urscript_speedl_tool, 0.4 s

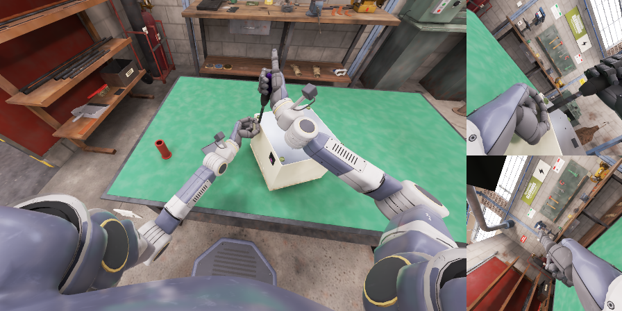R 55 241 479, -87 -16 46, 49 -14 86, 0, tips 65 95 80, 22 34 64, 6 31 59, -11 27 52, -28 41 71. L 105 426 452, 96 -10 26, 26 -1 -97, 0, tips 17 -40 106, 19 -53 108, 7 -44 65, -10 -42 58, -21 -41 53. Base. Camera 1378, 0 82 58, 100 0 0

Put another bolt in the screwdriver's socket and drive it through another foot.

speedl(in_tool([0.019, 0.001, 0.005, 0.00, 0.00, 0.00]), a=5) # right
rq_move(255) # right
set_thumb([0.000, 0.000, 0.000]) # right
set_index([0.000, 0.000, 0.000]) # right
set_middle([0.000, 0.000, 0.000]) # right
set_ring([0.000, 0.000, 0.000]) # right
set_little([0.000, 0.000, 0.000]) # right
speedl(in_tool([0.001, -0.001, 0.000, 0.00, 0.00, 0.00]), a=5) # left
rq_move(255) # left
set_thumb([0.000, 0.000, 0.000]) # left
set_index([0.000, 0.000, 0.000]) # left
set_middle([0.000, 0.000, 0.000]) # left
set_ring([0.000, 0.000, 0.000]) # left
set_little([0.000, 0.000, 0.000]) # left
set_base([0.000, 0.000, 0.000])
